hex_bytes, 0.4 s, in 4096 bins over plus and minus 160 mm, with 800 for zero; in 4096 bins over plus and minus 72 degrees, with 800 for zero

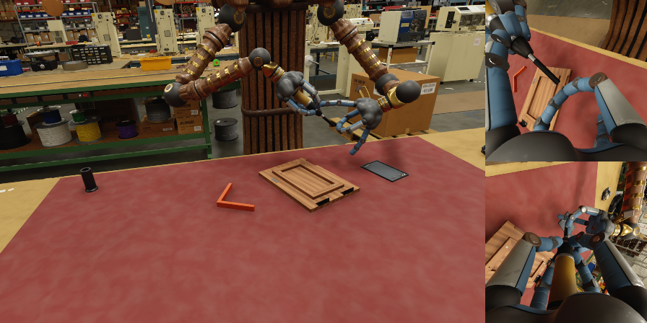R 263 346 1146, 73 68 -9, 41 -54 -74, 24, tips 0 -23 178, 21 -3 177, 2 21 178, -21 4 178. L 360 440 1138, -80 56 22, 20 -9 97, 0, tips 0 7 162, 127 0 171, 0 -7 162, -127 0 171. Base. Camera 589, -2 44 90, 100 5 0

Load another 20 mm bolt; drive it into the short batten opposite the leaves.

800803806800800800F4180080080080080080080B80D80D8017F380087B7F381E8087FF803FFF80080080081F8077ED8008008007F48007FA800800800
